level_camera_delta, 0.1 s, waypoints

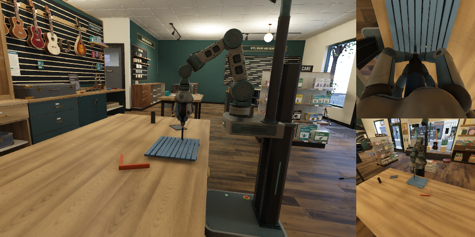R 36 226 1067, -1 100 0, -57 0 82, 25, tips 0 -23 156, 22 0 156, 0 21 155, -22 0 156. Base. Camera 398, 1 21 98, 100 -4 0

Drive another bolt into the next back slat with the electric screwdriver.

R476482441500501500486t501514493i472500482m504475485r526499484 B500500500
